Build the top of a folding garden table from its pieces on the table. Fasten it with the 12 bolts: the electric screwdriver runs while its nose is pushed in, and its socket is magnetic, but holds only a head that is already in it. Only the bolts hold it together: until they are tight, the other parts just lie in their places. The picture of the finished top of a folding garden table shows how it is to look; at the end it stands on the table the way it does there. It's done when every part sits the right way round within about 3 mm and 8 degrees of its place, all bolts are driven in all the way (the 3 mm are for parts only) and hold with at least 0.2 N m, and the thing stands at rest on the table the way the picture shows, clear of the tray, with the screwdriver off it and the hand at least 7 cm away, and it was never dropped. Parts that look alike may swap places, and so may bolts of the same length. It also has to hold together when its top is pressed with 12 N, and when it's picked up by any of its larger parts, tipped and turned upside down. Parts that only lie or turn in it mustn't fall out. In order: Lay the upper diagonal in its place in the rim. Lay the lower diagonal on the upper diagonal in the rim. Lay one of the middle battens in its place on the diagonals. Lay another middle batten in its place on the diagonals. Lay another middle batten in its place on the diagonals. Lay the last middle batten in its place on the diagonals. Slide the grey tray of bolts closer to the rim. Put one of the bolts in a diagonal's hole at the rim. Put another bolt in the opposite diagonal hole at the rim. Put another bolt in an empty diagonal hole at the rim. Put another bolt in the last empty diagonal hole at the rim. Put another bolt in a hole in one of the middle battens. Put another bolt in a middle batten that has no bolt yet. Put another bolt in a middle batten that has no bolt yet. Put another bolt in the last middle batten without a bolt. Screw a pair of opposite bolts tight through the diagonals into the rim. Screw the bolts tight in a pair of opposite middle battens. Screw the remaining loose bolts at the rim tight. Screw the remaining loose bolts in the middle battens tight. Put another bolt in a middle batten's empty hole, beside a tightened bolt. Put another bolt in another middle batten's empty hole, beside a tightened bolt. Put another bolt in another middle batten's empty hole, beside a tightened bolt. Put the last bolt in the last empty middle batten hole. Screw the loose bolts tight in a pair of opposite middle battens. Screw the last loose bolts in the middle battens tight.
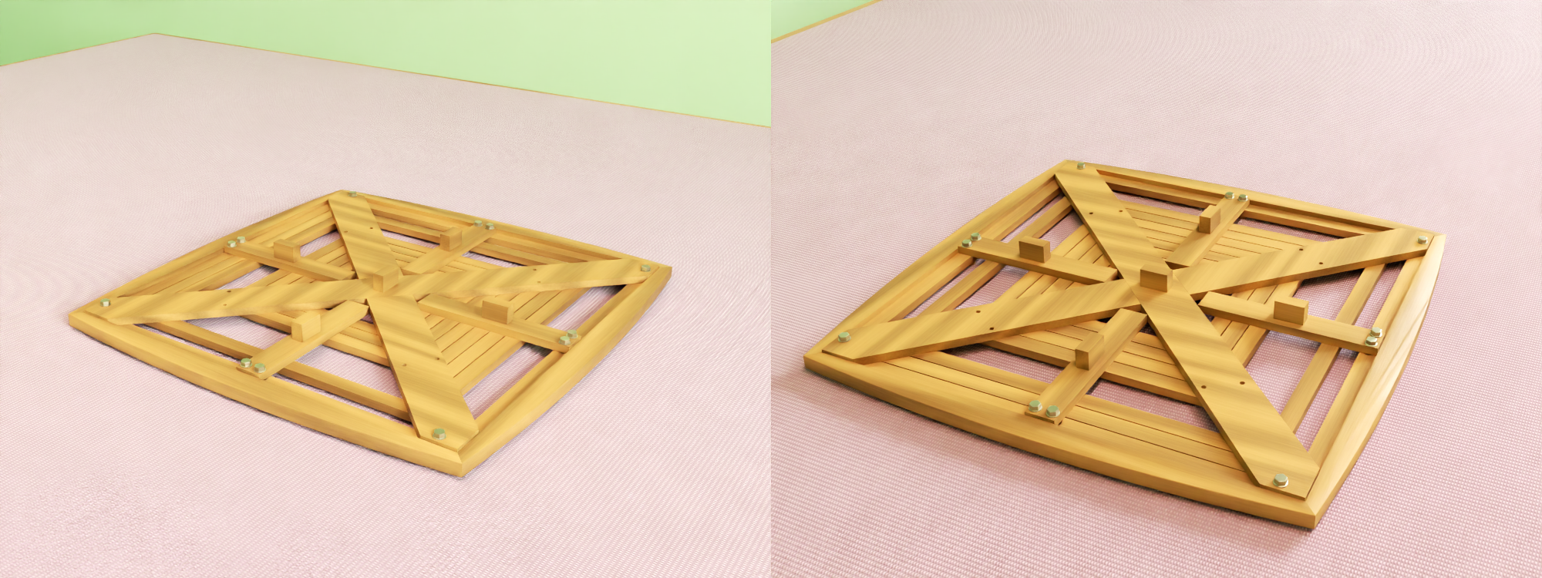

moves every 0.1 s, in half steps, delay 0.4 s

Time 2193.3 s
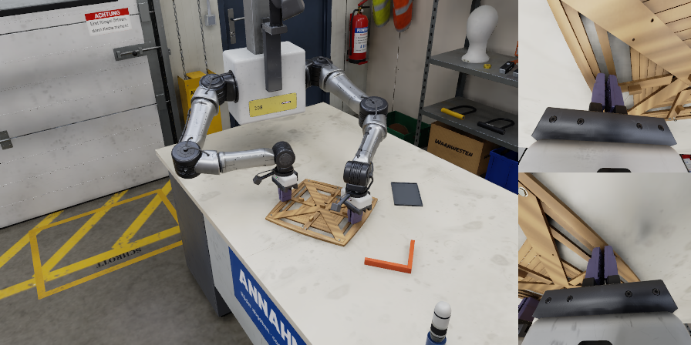C530 R512718575501600501460500592005e430671569 L568719536499600501457499590005e596656612

hold
hold
hold
hold
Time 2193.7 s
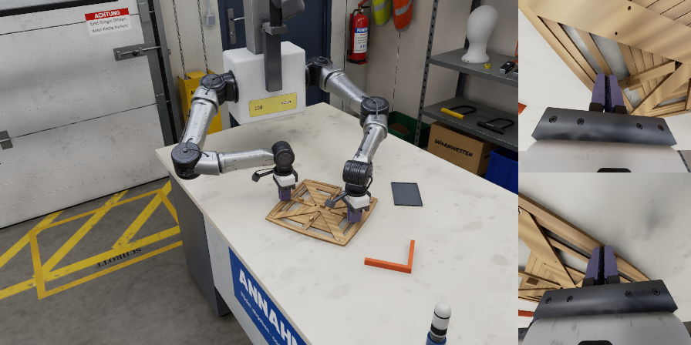C530 R512718575501600501471500596005e430671570 L567719536499600501470499595005e597656612

hold
hold
hold
R502500498500480500500 L500498498500478500500e496494496
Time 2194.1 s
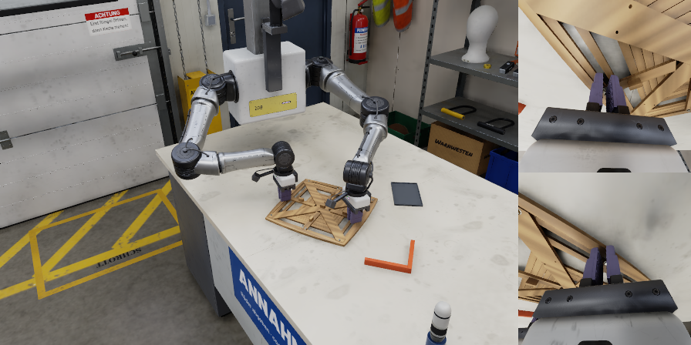C530 R512718575501600501471500596010e430671570 L568719537499600501470499595010e597656612

R504500494500442500500 L504498494500442500500
R506500490500416500500 L506500490500418500500
R508500490500410502500 L508502490500410500500
R508500492500410502500 L508500492500408500500e494498496
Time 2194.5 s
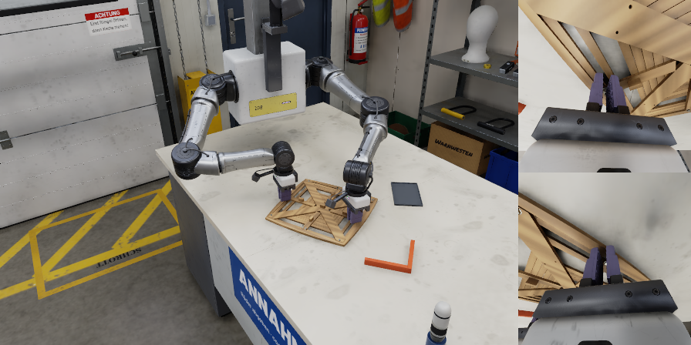C530 R512718575501600501471500596010e430671570 L568719536499600501470499595010e597656612

R510500494500408500500 L510500496500408500500
R508500498500430500500 L508498496500430500500
R506498500500466500500 L504500498500466500500
R502500500500492500496 L500502500500492500496
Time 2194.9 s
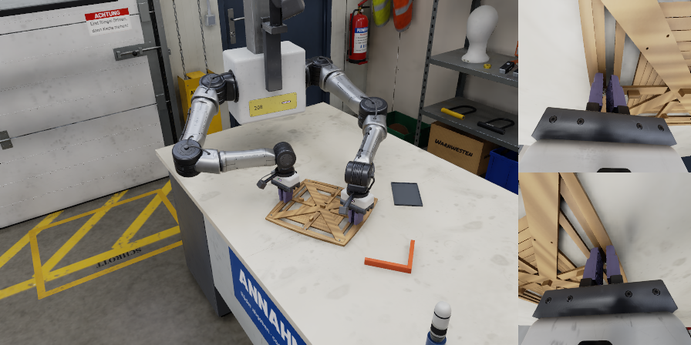C530 R513718574500600501425499566010e431668568 L569719535499600500424499565010e595656611

hold
L500500500500502500500
hold
hold
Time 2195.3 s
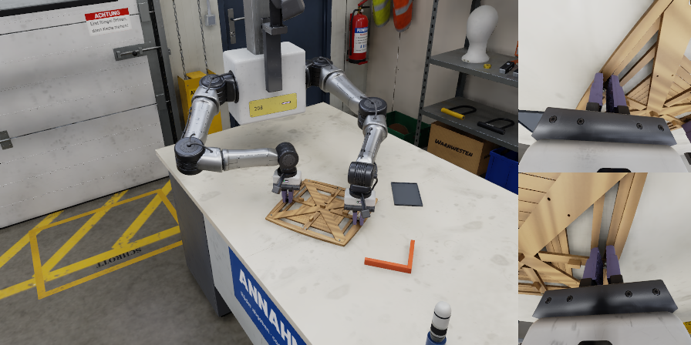C530 R514718573500600501403500523010e433665567 L571719534499600500402499521010e595656611

hold
hold
hold
R496500500500520500500 L498500500500520500500
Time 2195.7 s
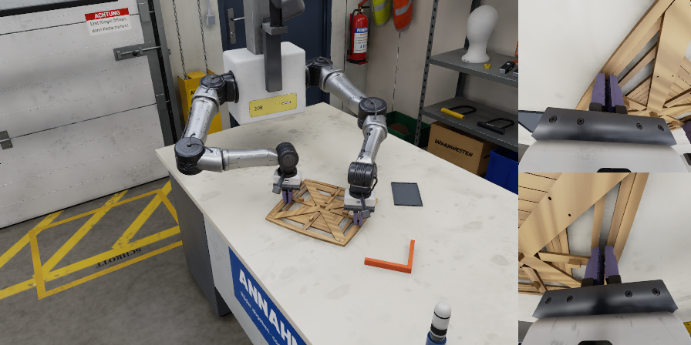C530 R514718573500600501403500523005e433665567 L571719534499600500402499521005e595656611

R492500502500558500500 L494500502500558500500
R490500504500582500500 L490500504500584500500e502494500
R490500508500590500500 L490500506500590500500
R492500508500592500500 L492500508500590500500
